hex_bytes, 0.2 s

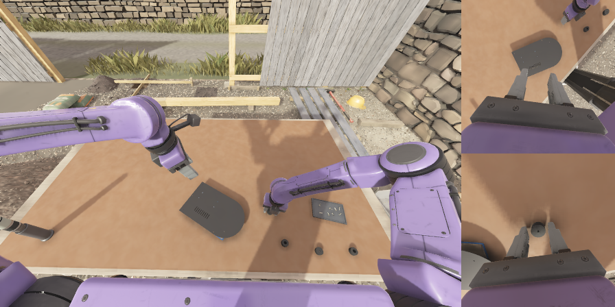R 189 747 267, -1 100 0, 96 1 -27, 40. L -122 387 265, 25 96 12, 45 -1 -90, 42. Base. Camera 769, 0 77 64, 100 0 0

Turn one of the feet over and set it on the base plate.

8008008008008008009908008008008008008008C9800800800
